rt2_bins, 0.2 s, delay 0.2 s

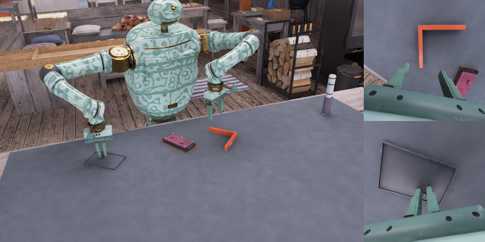R 379 -452 775, 0 0 -100, -32 -95 0, 12. L 485 53 864, -1 0 -100, 34 -94 0, 68. Base. Camera 1531 -666 1503, -78 41 -47, 49 87 -5

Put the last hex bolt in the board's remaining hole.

0 128 128 129 128 128 128 236 128 128 128 128 128 128 97 128 128 128
